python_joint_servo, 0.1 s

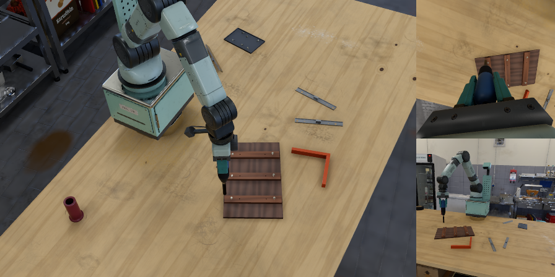R joints 23 31 0 111 0 38 -54, 410 -210 220, 0 0 -100, -50 86 0, 36. Camera 917 -1001 1465, -37 53 -77, 86 51 -6
arm.servo_j([0.409, 0.535, -0.005, 1.944, 0.001, 0.663, -0.943])
arm.gripper.move(0.036)

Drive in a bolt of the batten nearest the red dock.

arm.servo_j([0.360, 0.574, -0.004, 1.913, 0.000, 0.654, -0.892])
arm.gripper.move(0.026)
